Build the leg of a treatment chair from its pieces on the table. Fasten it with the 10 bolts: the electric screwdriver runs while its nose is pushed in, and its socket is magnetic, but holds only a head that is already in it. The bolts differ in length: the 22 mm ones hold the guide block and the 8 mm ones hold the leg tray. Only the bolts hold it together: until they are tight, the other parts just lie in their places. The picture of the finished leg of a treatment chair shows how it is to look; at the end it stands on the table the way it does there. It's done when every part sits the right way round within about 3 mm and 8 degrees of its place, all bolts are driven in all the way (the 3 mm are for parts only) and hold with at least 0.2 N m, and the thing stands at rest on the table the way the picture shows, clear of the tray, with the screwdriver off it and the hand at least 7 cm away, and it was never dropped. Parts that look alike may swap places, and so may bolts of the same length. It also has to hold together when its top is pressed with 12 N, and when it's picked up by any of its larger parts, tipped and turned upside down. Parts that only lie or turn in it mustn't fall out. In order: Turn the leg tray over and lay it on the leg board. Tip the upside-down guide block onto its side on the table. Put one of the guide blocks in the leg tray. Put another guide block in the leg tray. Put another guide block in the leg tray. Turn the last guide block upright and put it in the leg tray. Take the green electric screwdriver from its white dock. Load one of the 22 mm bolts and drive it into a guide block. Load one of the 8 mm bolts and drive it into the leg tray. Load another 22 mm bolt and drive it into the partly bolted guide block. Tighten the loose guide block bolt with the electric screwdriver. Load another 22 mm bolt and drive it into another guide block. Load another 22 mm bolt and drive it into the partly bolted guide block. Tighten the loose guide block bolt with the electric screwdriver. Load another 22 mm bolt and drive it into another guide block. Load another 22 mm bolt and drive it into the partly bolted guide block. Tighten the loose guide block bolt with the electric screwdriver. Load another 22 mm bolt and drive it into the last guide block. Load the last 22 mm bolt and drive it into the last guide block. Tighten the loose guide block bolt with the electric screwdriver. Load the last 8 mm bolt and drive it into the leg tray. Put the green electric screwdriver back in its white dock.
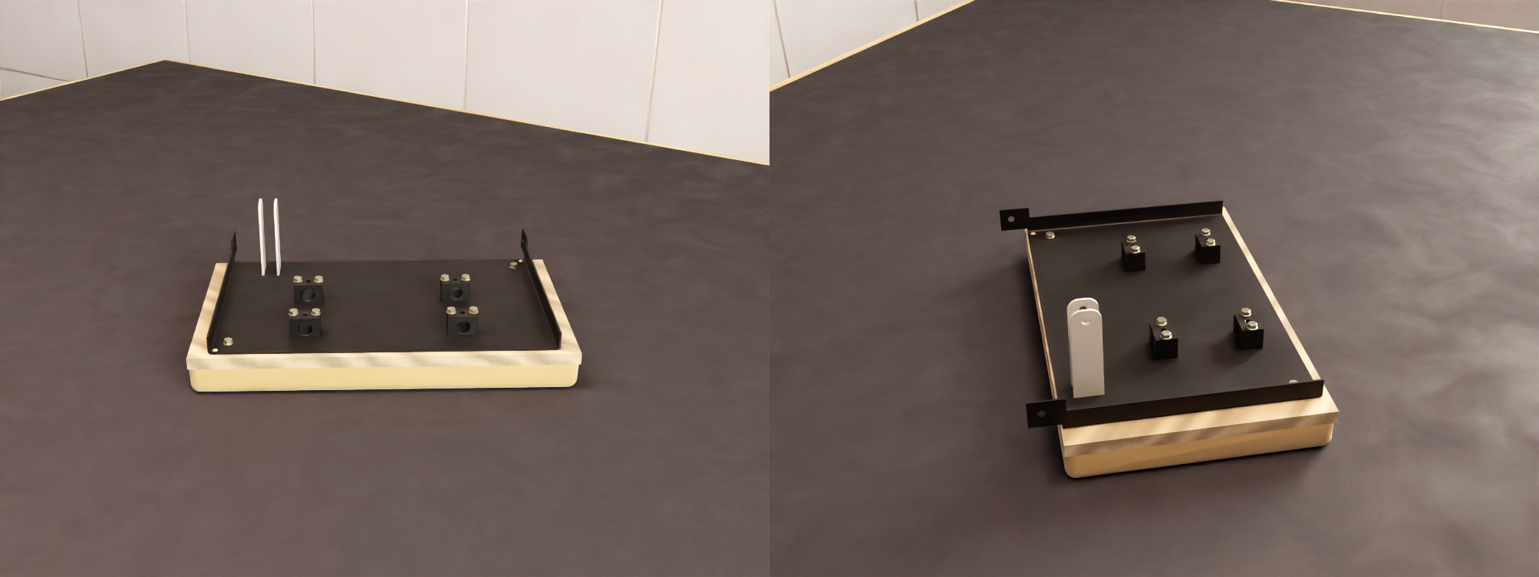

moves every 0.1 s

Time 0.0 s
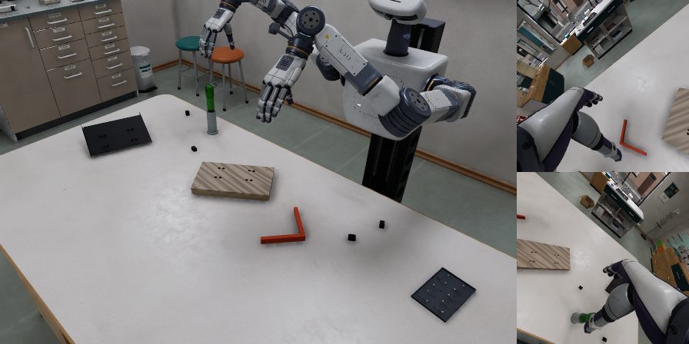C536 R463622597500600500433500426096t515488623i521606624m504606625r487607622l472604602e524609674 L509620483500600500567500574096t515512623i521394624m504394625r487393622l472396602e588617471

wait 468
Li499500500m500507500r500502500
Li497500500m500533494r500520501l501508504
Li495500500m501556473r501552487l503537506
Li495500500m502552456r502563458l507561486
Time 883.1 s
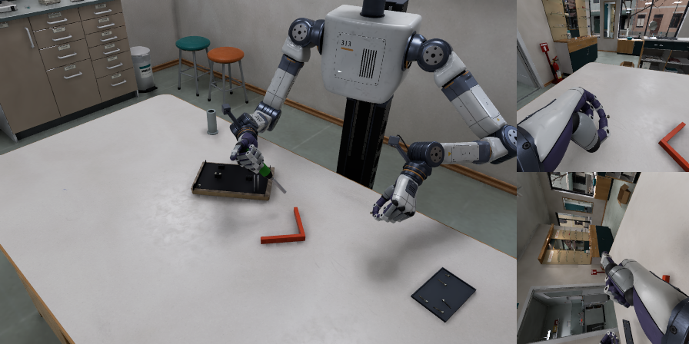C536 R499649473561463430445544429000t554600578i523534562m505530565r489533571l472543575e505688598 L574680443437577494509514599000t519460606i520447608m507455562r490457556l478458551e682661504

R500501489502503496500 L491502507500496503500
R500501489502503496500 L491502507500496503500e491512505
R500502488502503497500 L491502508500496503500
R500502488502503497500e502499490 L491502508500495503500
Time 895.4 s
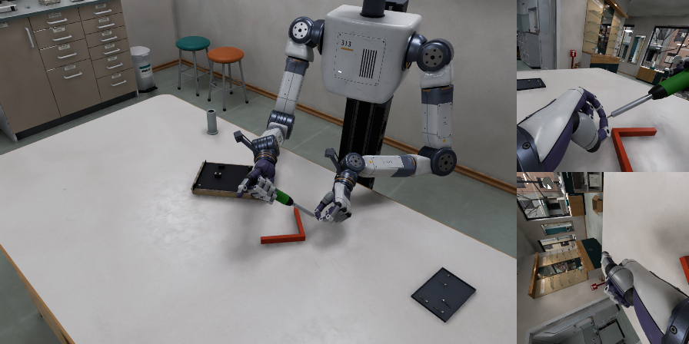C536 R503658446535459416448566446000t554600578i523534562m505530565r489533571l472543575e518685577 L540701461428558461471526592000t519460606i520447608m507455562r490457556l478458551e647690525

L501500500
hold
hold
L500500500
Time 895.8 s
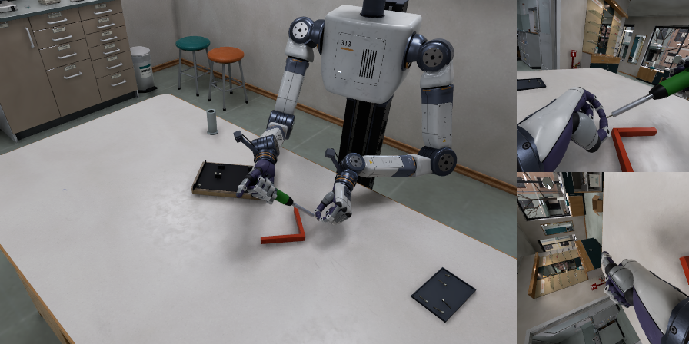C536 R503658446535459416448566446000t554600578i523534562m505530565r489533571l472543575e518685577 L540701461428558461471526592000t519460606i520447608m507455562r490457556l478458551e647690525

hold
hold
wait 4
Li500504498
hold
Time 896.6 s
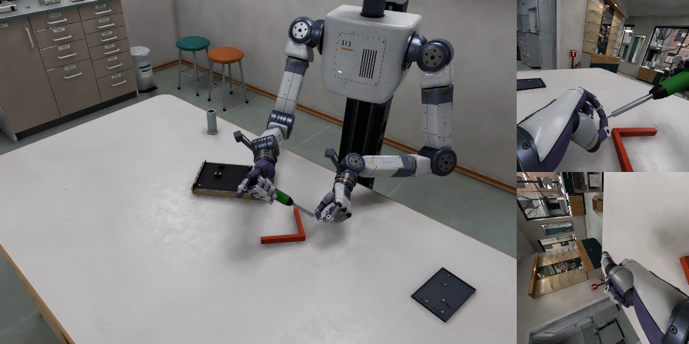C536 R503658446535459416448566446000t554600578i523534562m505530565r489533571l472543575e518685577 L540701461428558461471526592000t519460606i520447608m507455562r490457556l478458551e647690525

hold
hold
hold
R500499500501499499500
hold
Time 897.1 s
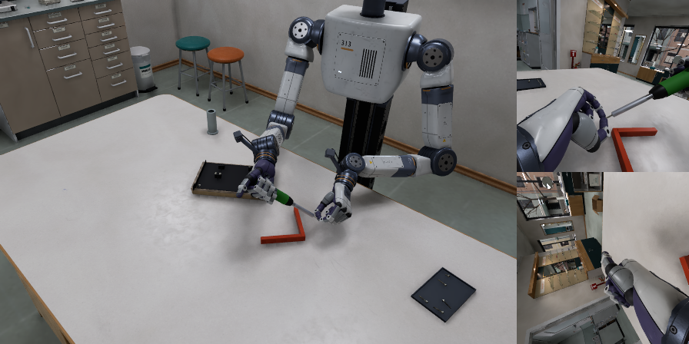C536 R503658446535459416449566446000t554600578i523534562m505530565r489533571l472543575e518685577 L540701461428558461471526592000t519460606i520448608m507455562r490457556l478458551e647690525

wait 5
Lt499496498
hold
L500501500t500497498i500503498
Lt500499499i500501499
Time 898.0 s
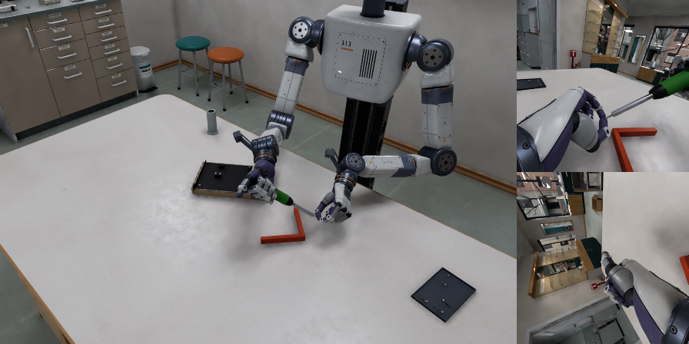C536 R503658446535459416449566446000t554600578i523534562m505530565r489533571l472543575e517685577 L540701461428558461471526592000t519460606i519448608m507455562r490457556l478458551e647690525

Lt501501500i500499500
Lt500503500i500497500
Lt501506501i500494500
Lt499509501i499492500m500501505r500500503l501502502
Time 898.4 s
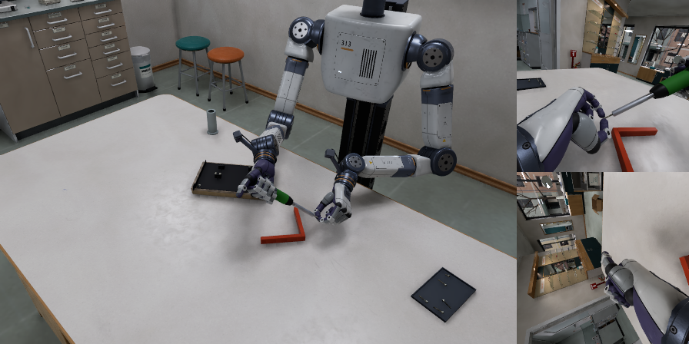C536 R503658446535459416449566446000t554600578i523534562m505530565r489533571l472543575e517685577 L540701461428558461471526592000t519464607i519443608m507455562r490457556l478458551e647690525

Lt499506501m500502507r500501504l501503503
Lt499502499m500501508r500502507l500502505
Lt499499499m500500506
Lm500500505r500500503l500500502
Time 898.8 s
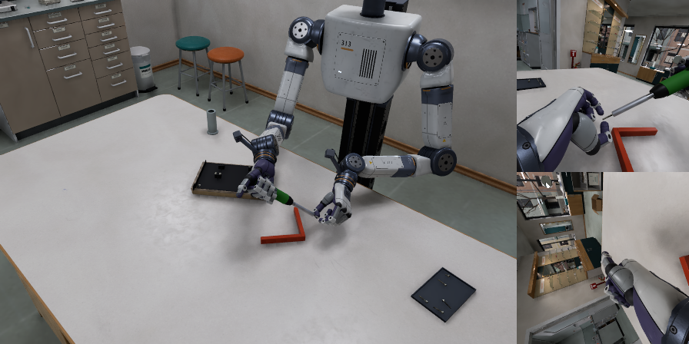C536 R503658446535459416449567446000t554600578i523534562m505530565r489533571l472543575e517685577 L540701461428558461471526592005t518468606i518439608m507456571r490459563l478461556e647690525

L501500501r500500502l500500502
Lr500500502
Ll500500502
Lr500500502
Lr500501501l501500502
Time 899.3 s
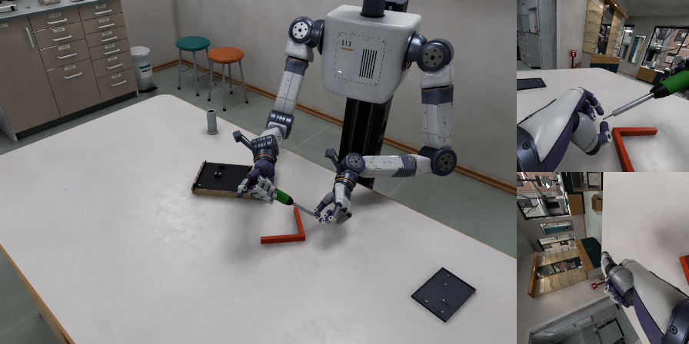C536 R503658446535459416449567446000t554600578i523534562m505530565r489533571l472543575e517685577 L540701461428558461471526592005t518467606i518439608m507457574r490460566l479461559e647690525

hold
hold
hold
hold
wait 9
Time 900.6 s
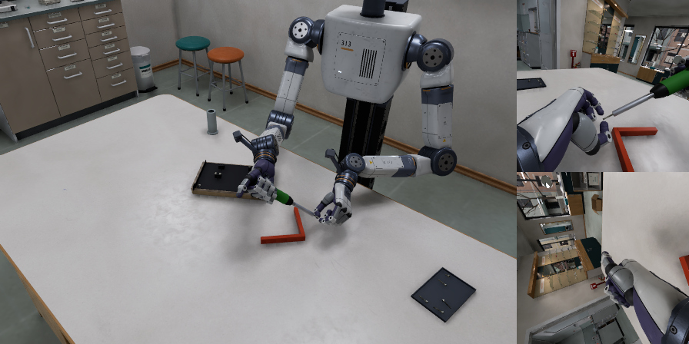C536 R503658446535459416449567446000t554600578i523534562m505530565r489533571l472543575e517685577 L540701461428558461471526592005t518467606i518439608m507457574r490460566l479461560e647690525

hold
hold
hold
hold
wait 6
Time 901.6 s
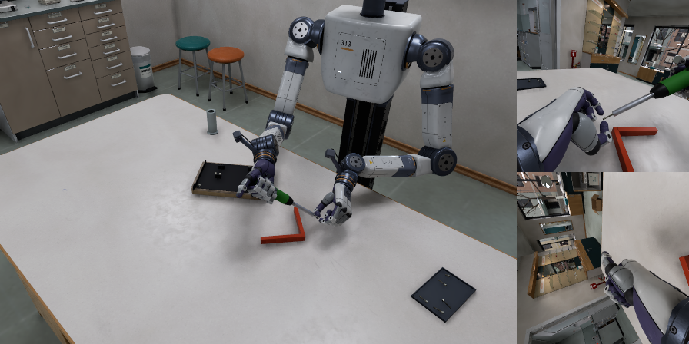C536 R503658446535459416449567446000t554600578i523534562m505530565r489533571l472543575e517685577 L540701461428558461471526592005t518467606i518439608m507457574r490460566l479461560e647690525

hold
hold
hold
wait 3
R499498500 L501499500
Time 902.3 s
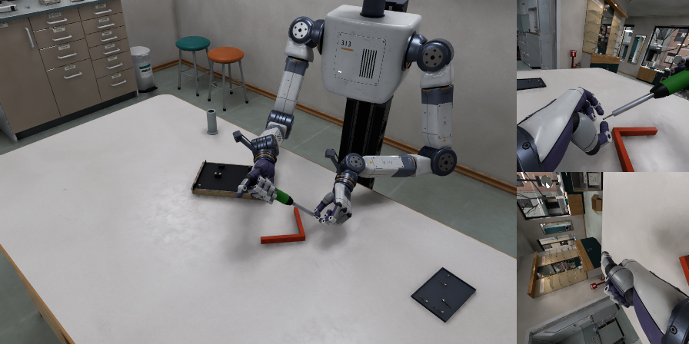C536 R503658446535459416449567446000t554600578i523534562m505530565r489533571l472543575e517685577 L540701461428558461471526592005t518467606i518439608m507457574r490460566l479461560e647690525

R496496500 L504498502
R492491501500500501500 L509496503
R488485504e480494502 L514495504500500498500
R488479510499498503500 L519495499501501494500
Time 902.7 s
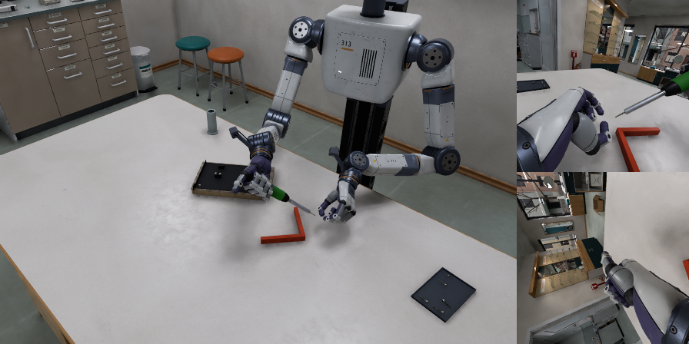C536 R500655447536459416448566445000t554600578i523534562m505530565r489533571l472543575e514684577 L543700462429558461472526592005t518467606i518439608m507457574r490460566l479461560e650690526

R491472521498495507500 L527500489504502487500e522487480
R497465531496492511500 L534506478507503479500t500499500i500501500
R501462538495491513500e453488532 L539509471508504474500t500495498i500505498m500500499r500500499l500500499
R503465542495490514500 L541510469509505472500t501489495i502510495m500500497r500500497l500500497
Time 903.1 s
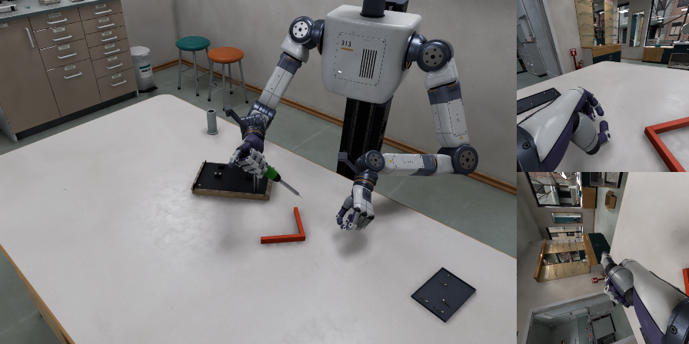C536 R499643457547460421445557438000t554600578i523534562m505530565r489533571l472543575e499681586 L556702456444576468481525595003t518466606i518440608m507457574r490460566l479461559e659683516

R503470547494489515500 L545508469511507472500t501486493i502513493e523467462
R503477550493488516500 L547504471512508474500t501490495i502509495m500500497r500500497l501500497
R504481552493487518500 L549501473513509475500t499505503i498494504m500500502r500500502l500500502
R504484550493488517500 L546500477512508479500i499494504r500500502l500500502
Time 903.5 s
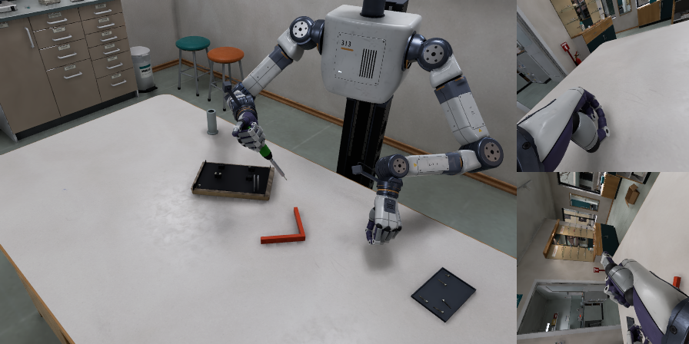C536 R501633479568467435445536425000t554600578i523534562m505530565r489533571l472543575e479670604 L577705444476596488500513599000t518460604i519445606m507457572r490460564l479461557e668671503

R502487543494490514500 L540498482511508484500t499506503r500499503l500500503
R501491534496492511500 L532498487509507488500m500500502e516475486
R501491529496494510500 L528498488508507490500r500500501l500500501
R502492533496493512500 L533497487510508490500
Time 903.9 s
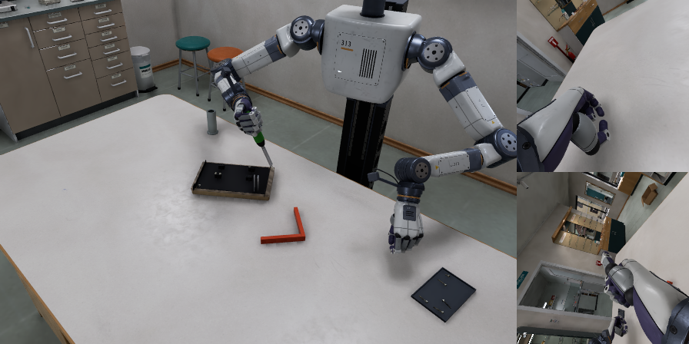C536 R502629493579475444449523418000t554600578i523534562m505530565r489533571l472543575e465652618 L591705439491600502511499599001t517465606i519441608m507457574r490460566l479461560e674661497

R504494542494490514500 L542494484513511490500
R504499550493488517500 L550490482514514490500
R504508553492487518500 L553489481515517493500
R504513547493488516500 L553487481515520497500
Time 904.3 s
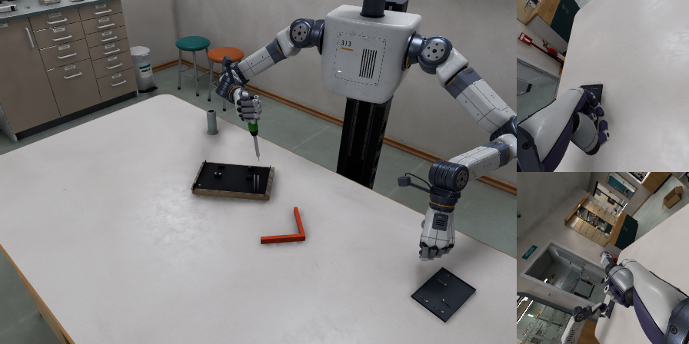C536 R504631512590489458458506409000t554600578i523534562m505530565r489533571l472543575e473660631 L610701433505598521529479593001t517465606i519441608m507457574r490460566l479461560e682650494

R503514536495491512500 L551486480513522502500
R502509523497494508500 L549484480509524507500
R501505511 L547481478505526512500
L543478478500526516500
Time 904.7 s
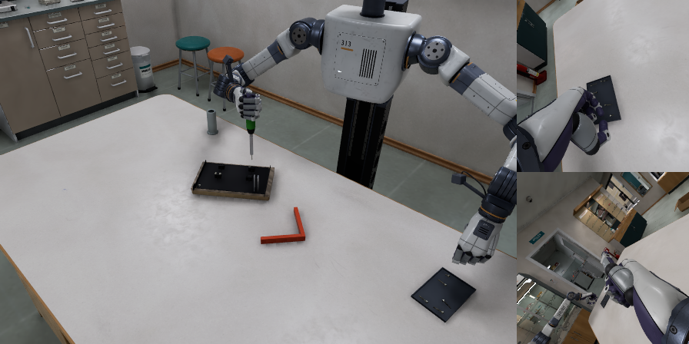C536 R505634520593496464464499407000t554600578i523534562m505530565r489533571l472543575e478664638 L627696426505595530555473579001t517465606i519441608m507457574r490460566l479461560e689641495

R499500500 L537476477494525519500
R499500500500499501500 L530478480491521519500
L522482485491516515500
L513489491494511510500
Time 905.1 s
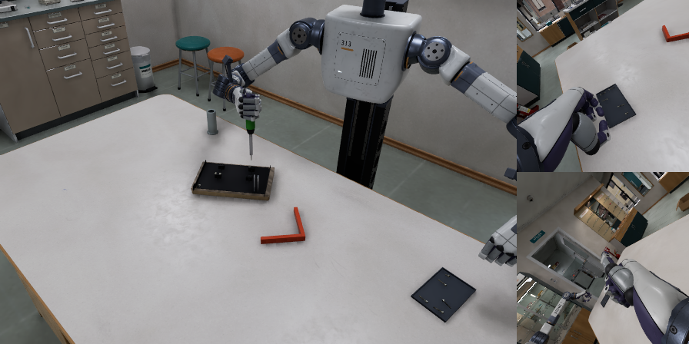C536 R505634520594496465465498406000t554600578i523534562m505530565r489533571l472543575e478664638 L639687418489597522579495561001t517465606i519441608m507457574r490460566l479461560e691639496

R500499500500500501500 L506495496
hold
hold
hold
hold
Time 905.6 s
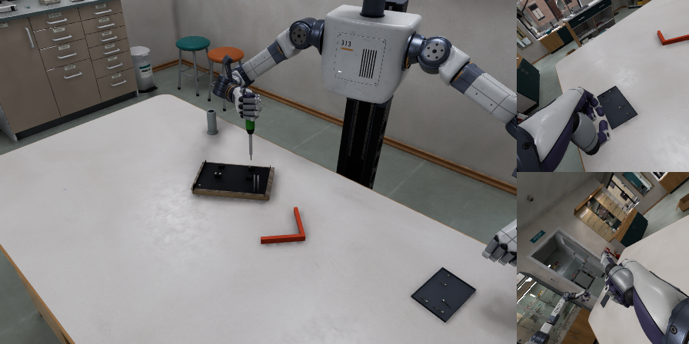C536 R505634520594496465465498406000t554600578i523534562m505530565r489533571l472543575e478664638 L640686417487597520582500557001t517465606i519441608m507457574r490460566l479461560e691640496

B501505493
B503515477
B505527459
L501502498500500501500 B506536447
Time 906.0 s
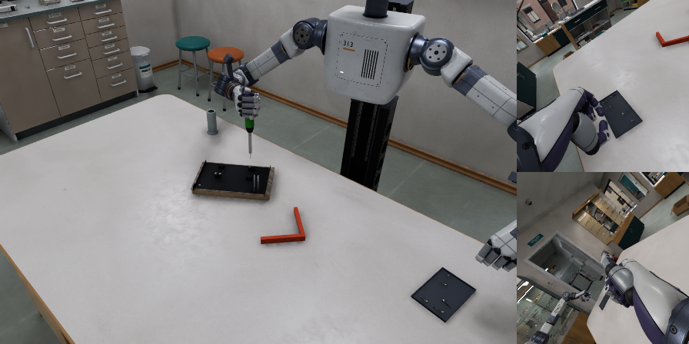C536 R504634523591496459459498409000t554600578i523534562m505530565r489533571l472543575e485664641 L633685411488597521586500551001t517465606i519441608m507457574r490460566l479461560e688640486

R503500498500500501500 B506538444
L501501499 B504533451
B501522467
hold
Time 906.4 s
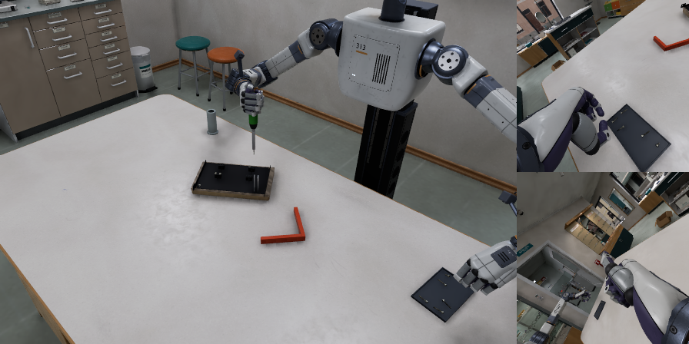C536 R506634526584497447446498416000t554600578i523534562m505530565r489533571l472543575e503664648 L617687397490597523592500539001t517465606i519441608m507457574r490460566l479461560e682640466

R498499503
hold
hold
hold
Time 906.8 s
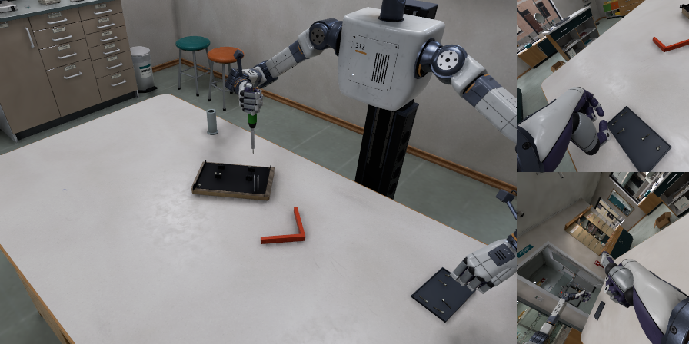C536 R505634528584496447446498416000t554600578i523534562m505530565r489533571l472543575e503664648 L616686398490597522592500539001t517465606i519441608m507457574r490460566l479461560e682640466

R502499499
hold
hold
hold
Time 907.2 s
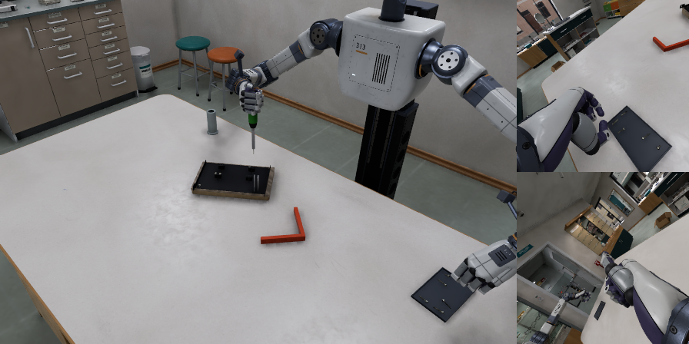C536 R505634527584496447447498416000t554600578i523534562m505530565r489533571l472543575e503664648 L617686398490597522592500539001t517465606i519441608m507457574r490460566l479461560e682640466

hold
hold
hold
hold
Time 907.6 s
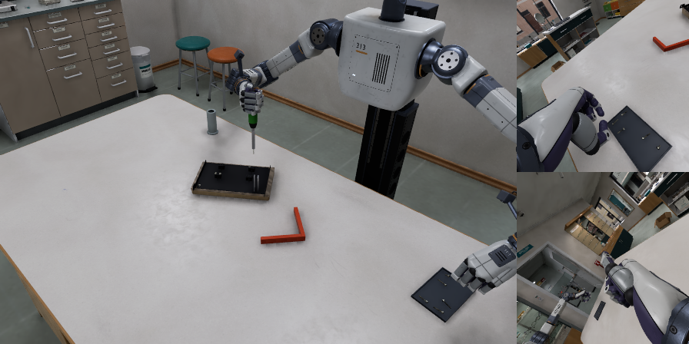C536 R505634527584496447446498416000t554600578i523534562m505530565r489533571l472543575e503664648 L617686398490597522592500539001t517465606i519441608m507457574r490460566l479461560e682640466

hold
hold
hold
hold
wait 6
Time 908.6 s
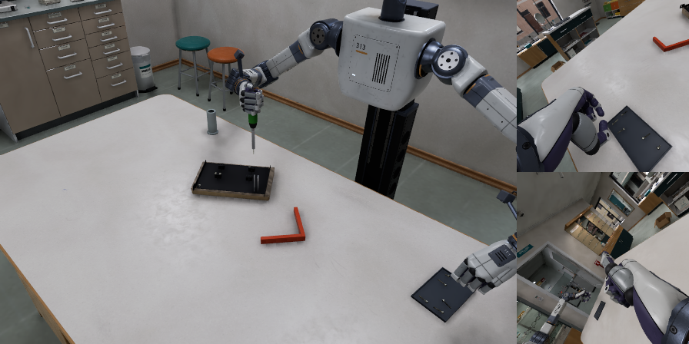C536 R505634527584496447446498416000t554600578i523534562m505530565r489533571l472543575e503664648 L617686398490597522592500539001t517465606i519441608m507457574r490460566l479461560e682640466

hold
hold
R501503500 L500505500
R501509499 L500513499
R501517499 L500524499
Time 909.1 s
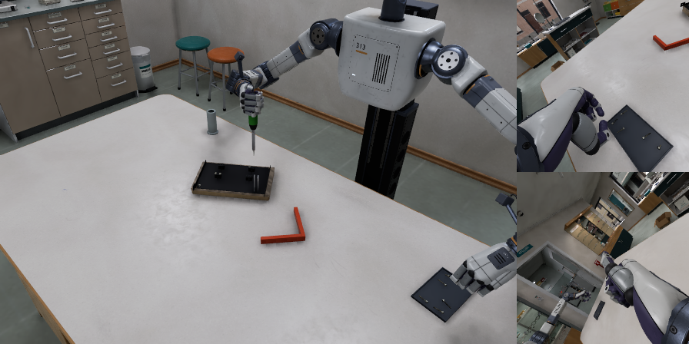C536 R506637527584496447446498416000t554600578i523534562m505530565r489533571l472543575e504665648 L617689398490597522592500539001t517465606i519441608m507457574r490460566l479461560e682641466

R501525499500501501500 L500533499
R501527499 L500537499
R500523500 L501534499
R500514500 L501527500
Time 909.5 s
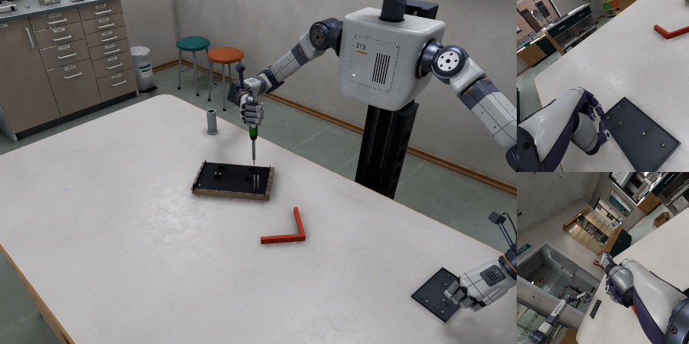C536 R506646527584496446446497416000t554600578i523534562m505530565r489533571l472543575e509670647 L617702397490597522592500539001t517465606i519441608m507457574r490460566l479461560e678646466

R500507500 L500520500
L500513500
hold
hold
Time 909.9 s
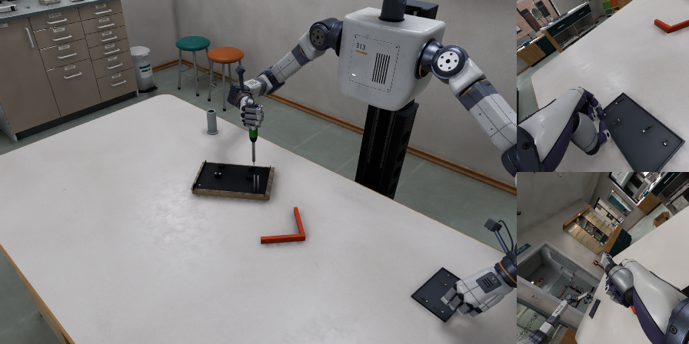C536 R506647527584496446446497416000t554600578i523534562m505530565r489533571l472543575e510671647 L617707397490597522592500539001t517465606i519441608m507457574r490460566l479461560e676649467

hold
hold
hold
hold
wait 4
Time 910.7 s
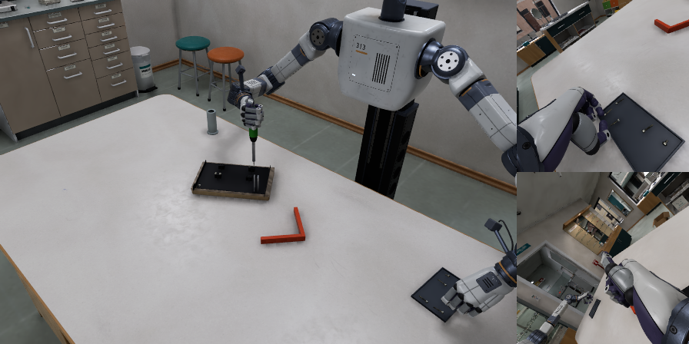C536 R506647527584496446446497416000t554600578i523534562m505530565r489533571l472543575e510671647 L617707397490597522592500539001t517465606i519441608m507457574r490460566l479461560e676649467

hold
hold
hold
hold
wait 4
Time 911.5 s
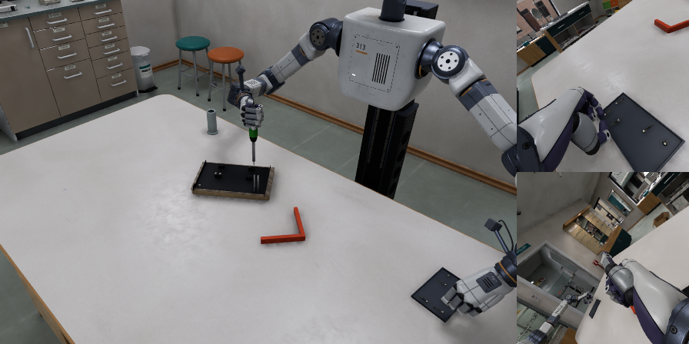C536 R506647527584496446446497416000t554600578i523534562m505530565r489533571l472543575e510671647 L617707397490597522592500539001t517465606i519441608m507457574r490460566l479461560e676649467

hold
hold
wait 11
R500500500
R500502500
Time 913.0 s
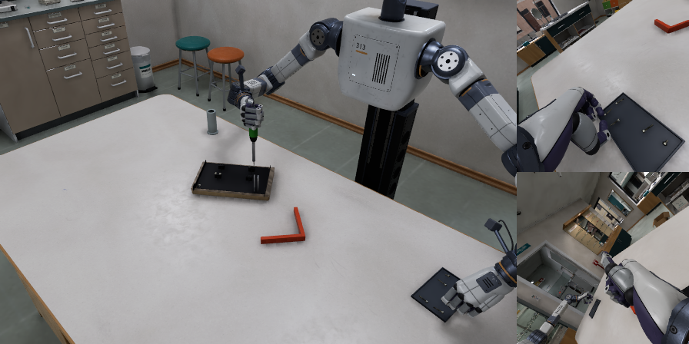C536 R506647527584496446446497416000t554600578i523534562m505530565r489533571l472543575e510671647 L617707397490597522592500539001t517465606i519441608m507457574r490460566l479461560e676649467

hold
hold
R501501500
hold
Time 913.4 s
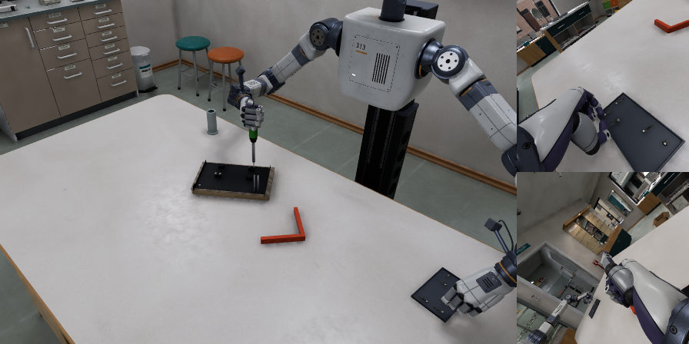C536 R506648527584496446446497416000t554600578i523534562m505530565r489533571l472543575e510671647 L617707397490597522592500539001t517465606i519441608m507457574r490460566l479461560e676649467

R500501500
hold
hold
hold
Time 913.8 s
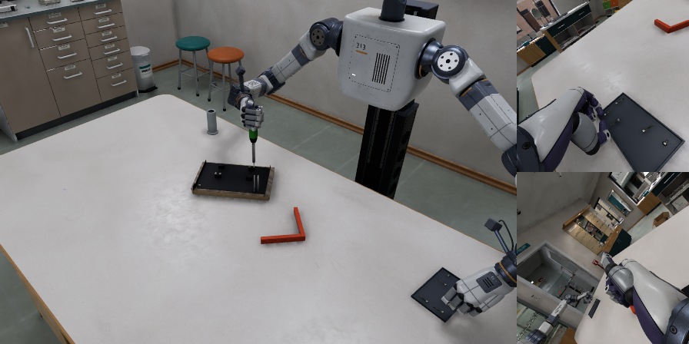C536 R506648527584497446446497416000t554600578i523534562m505530565r489533571l472543575e510671647 L617707397490597522592500539001t517465606i519441608m507457574r490460566l479461560e676649467

hold
hold
hold
hold
hold
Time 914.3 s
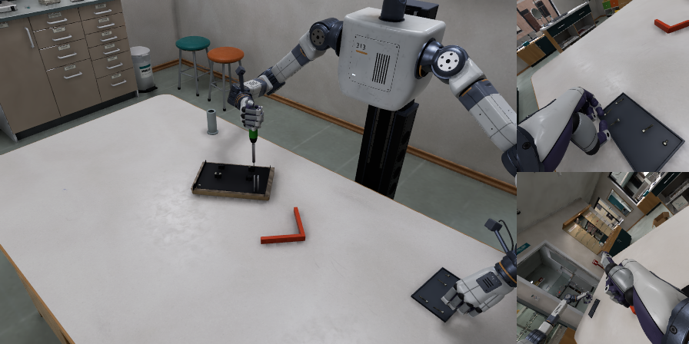C536 R506648527584497446446497416000t554600578i523534562m505530565r489533571l472543575e510671647 L617707397490597522592500539001t517465606i519441608m507457574r490460566l479461560e676649467

Re512514491
hold
hold
hold
